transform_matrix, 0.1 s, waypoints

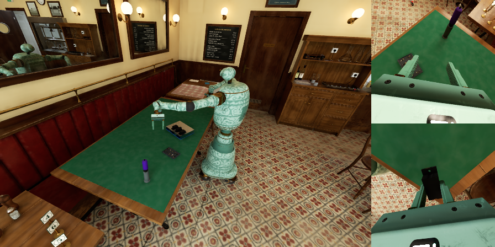R 431 -336 122, -1 0 -100, 94 -34 -1, 33. L 326 759 267, -50 50 -71, 71 71 0, 71. Base. Camera -510 1516 996, 50 -69 -52, -79 -61 4
right matrix: 0.344 0.939 -0.008 0.431 0.939 -0.344 0.005 -0.336 0.002 -0.009 -1.000 0.122; gripper: 0.033
left matrix: -0.499 0.708 -0.500 0.326 0.500 0.707 0.501 0.759 0.708 0.000 -0.707 0.267; gripper: 0.071
base: 0.000 0.000 0.000

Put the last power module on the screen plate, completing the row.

right matrix: 0.344 0.939 -0.001 0.432 0.939 -0.343 0.010 -0.334 0.009 -0.004 -1.000 0.122; gripper: 0.024
left matrix: -0.508 0.698 -0.505 0.326 0.495 0.716 0.492 0.760 0.705 0.000 -0.709 0.266
base: -0.002 0.010 0.007
